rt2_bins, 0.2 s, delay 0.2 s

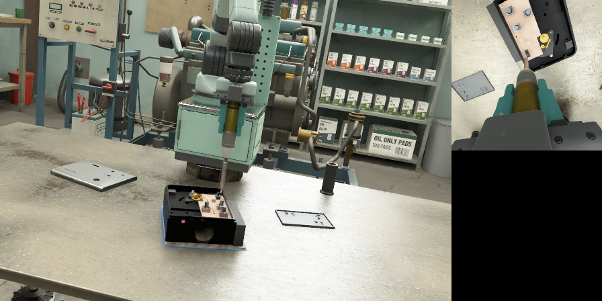R 385 95 246, 0 0 -100, 12 -99 0, 34. Camera 1536 284 501, -95 -16 -26, -20 97 14

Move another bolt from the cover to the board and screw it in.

0 126 128 125 128 128 128 191
